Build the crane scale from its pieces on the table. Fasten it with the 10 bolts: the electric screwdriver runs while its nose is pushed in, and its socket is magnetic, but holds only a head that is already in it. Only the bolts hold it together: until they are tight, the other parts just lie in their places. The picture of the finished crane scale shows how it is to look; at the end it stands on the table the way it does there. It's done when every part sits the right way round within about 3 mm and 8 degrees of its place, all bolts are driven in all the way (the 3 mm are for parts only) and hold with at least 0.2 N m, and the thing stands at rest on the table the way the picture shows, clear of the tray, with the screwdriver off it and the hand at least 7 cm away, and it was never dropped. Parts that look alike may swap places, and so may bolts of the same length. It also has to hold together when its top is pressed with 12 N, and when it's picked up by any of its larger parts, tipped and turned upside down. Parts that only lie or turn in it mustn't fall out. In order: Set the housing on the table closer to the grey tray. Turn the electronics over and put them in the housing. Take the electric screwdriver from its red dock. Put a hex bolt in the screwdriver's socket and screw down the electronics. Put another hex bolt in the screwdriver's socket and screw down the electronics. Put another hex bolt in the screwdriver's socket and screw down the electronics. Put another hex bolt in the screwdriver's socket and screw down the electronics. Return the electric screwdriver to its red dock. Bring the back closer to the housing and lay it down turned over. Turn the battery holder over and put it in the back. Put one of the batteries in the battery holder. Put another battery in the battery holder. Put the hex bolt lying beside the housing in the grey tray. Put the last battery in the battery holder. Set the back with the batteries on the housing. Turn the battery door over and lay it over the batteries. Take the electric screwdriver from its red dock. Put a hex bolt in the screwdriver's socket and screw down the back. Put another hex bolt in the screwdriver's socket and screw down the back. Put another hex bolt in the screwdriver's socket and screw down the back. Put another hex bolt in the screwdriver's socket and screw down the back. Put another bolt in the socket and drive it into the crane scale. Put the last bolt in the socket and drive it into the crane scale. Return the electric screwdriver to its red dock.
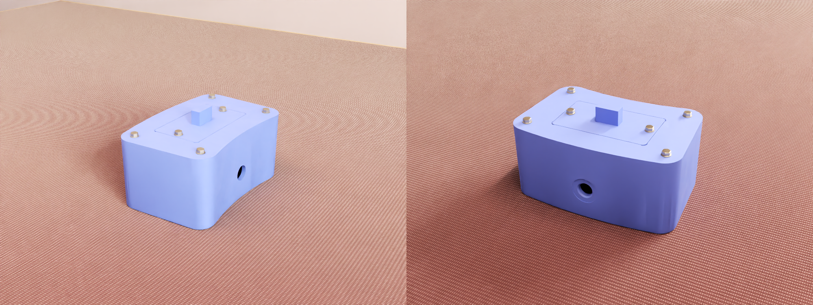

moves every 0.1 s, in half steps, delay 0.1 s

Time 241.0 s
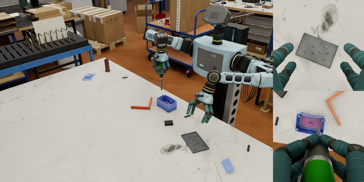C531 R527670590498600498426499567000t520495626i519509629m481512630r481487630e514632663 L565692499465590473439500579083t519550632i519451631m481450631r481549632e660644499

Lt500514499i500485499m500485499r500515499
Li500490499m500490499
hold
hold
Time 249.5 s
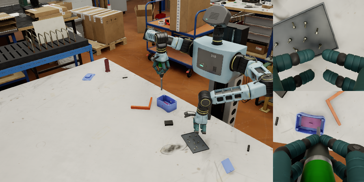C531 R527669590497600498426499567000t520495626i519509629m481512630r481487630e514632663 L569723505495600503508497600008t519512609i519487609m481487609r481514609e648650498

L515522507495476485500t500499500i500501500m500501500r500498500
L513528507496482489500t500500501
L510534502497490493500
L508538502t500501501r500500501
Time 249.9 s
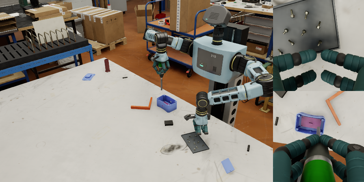C531 R527670590498600498426499567000t520495626i519509629m481512630r481487630e514632663 L572727506503600501496499600005t519511608i519490608m481489608r481512608e644650498

L504532499
hold
hold
hold
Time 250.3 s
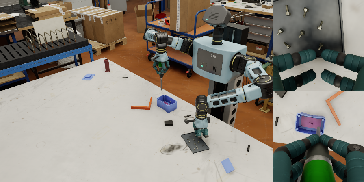C531 R527670590498600498426499567000t520495626i519509629m481512630r481487630e514632663 L572732506504600500494500600006t519511609i519489609m481488609r481512609e643652498

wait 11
L502500502500498500500
L501504504500490500500
L501508504500484500500
L503510507500478500500
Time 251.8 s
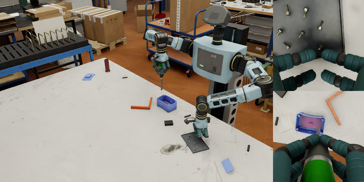C531 R527670590498600498426499567000t520495626i519509629m481512630r481487630e514632663 L572732506504600500492500600006t519511609i519489609m481488609r481512609e643652498

L503512507500480500500
L503512505500486500500
L503512505
L502512502
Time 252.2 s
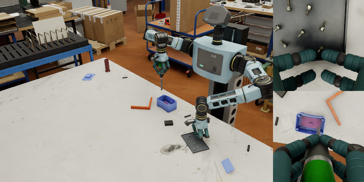C531 R527670590498600498426499567000t520495626i519509629m481512630r481487630e514632663 L573734507504600501482500598006t519511609i519489609m481488609r481512609e643653498

L502510502
L502506502
hold
Li500499501
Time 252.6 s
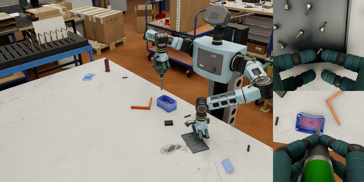C531 R527669590497600498426499567000t520495626i519509629m481512630r481487630e514632663 L573736507504600501481500598005t519511608i519489608m481488609r481512609e642653498

hold
hold
Li500499502
Lt500502502
Li500498502
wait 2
Lt500496502i500504502m500505500r500495500
L502506500t500496501i500504501
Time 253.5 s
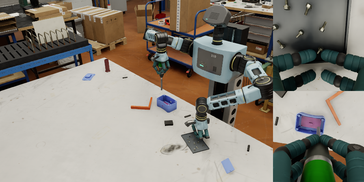C531 R527670590498600498426499567000t520495626i519509629m481512630r481487630e514632663 L573736507504600501481500598005t519511608i519489608m481488609r481512609e643653498

Lt500496501i500504501m500505500r500495500
hold
Lt500499500i500502499m500502498r500498498
Lt500499500i500502499m500503498r500497498
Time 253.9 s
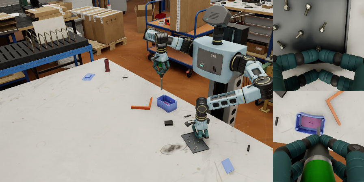C531 R527670590498600498426499567000t520495626i519509629m481512630r481487630e514632663 L572736507504600501481500598000t519506608i519494608m481493609r481507609e642653498

Li500502499
L504504501m500503498r500497498
hold
hold
Lt500499500i500502500m500503498r500497498
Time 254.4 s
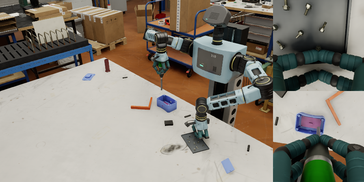C531 R527670590498600498426499567000t520495626i519509629m481512630r481487630e514632663 L572736507504600501481500598000t519505607i519495607m481494609r481506609e642654498

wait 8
L502500500
L502490498
L500478498
L500468500i500502499m500504498r500496498
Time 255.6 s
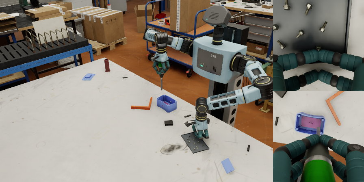C531 R527670590498600498426499567000t520495626i519509629m481512630r481487630e514632663 L573736507504600501481500598000t519505608i519495607m481494609r481506609e643653498

L500466502t500498499i500503498m500505497r500495497
Li500504498
Lt500497498i500504497m500506496r500494496
Li500505497
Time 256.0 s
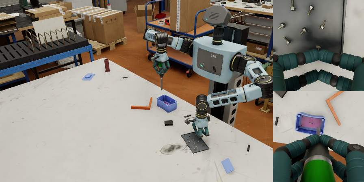C531 R527669590497600498426499567000t520495626i519509629m481512630r481487630e514632663 L572731507504600501481500598000t519505608i519495608m481494609r481506609e643652498

Lt500496497i500506496m500507495r500493495
L502498500i500506495
Lt500495497i500507495m500508494r500492494
hold
Lt500495496i500508494m500509493r500491493
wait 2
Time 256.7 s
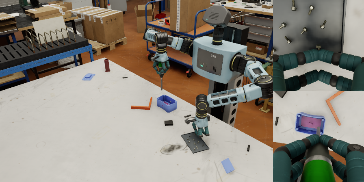C531 R527669590498600498426499567000t520495626i519509629m481512630r481487630e514632663 L572731507504600501481500598000t519505608i519495608m481495608r481505608e643652498

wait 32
Li500508493
hold
hold
hold
hold
L499494506500502502500
L495484513500506508500e506490499
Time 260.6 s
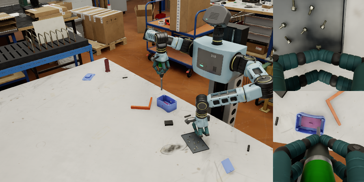C531 R527670590498600498426499567000t520495626i519509629m481512630r481487630e514632663 L572731507504600501481500598000t519505608i519495608m481495608r481505608e643652498

L492476521503512515500
L490474531506518524500
L486478538509522528500
L484480542510524531500
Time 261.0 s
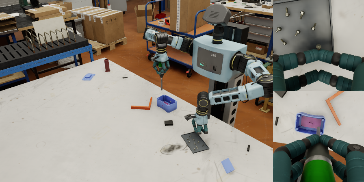C531 R527670590498600498426499567000t520495626i519509629m481512630r481487630e514631663 L571728510496600503488497599000t519505608i519495608m481495608r481505608e646650498

L482480541510526532500t500495497
L482480541510526532500
L484480540510526532500
L484478540510526532500
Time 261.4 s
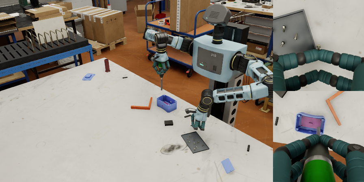C531 R527670590498600498426499567000t520495626i519509629m481512630r481487630e514631663 L567725517480597510503491600000t519505608i519495608m481495608r481505608e652651498

L484478540510526532500
L482480541508526532500
L482482541510526532500
L479482543510526532500
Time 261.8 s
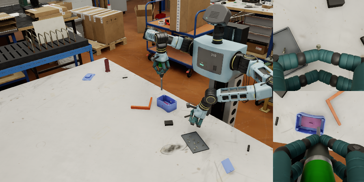C531 R527670590498600498426499567000t520495626i519509629m481512630r481487630e514631663 L564721523465592518519488597000t519504608i519495608m481495608r481505608e657653498

L479482543510526534500
L481482543510526534500
L482482541510526534500
L482482541510526532500
